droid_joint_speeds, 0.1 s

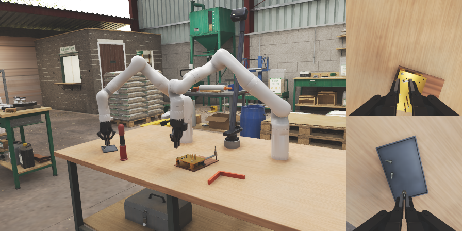R joints -29 47 12 83 -12 51 -90, 504 -653 824, 0 1 -100, -70 71 1, 3. L joints 61 49 41 75 -41 70 -117, 468 -82 891, -8 -14 -99, -97 -21 11, 18. Camera 1568 829 1297, -75 -63 -18, -64 77 -5

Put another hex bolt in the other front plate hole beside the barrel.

[-0.09, -0.22, -0.29, -0.30, 0.26, 0.74, 0.88, 1.00, -0.83, -0.02, -0.56, -0.02, -0.74, 0.32, 0.67, 0.80]
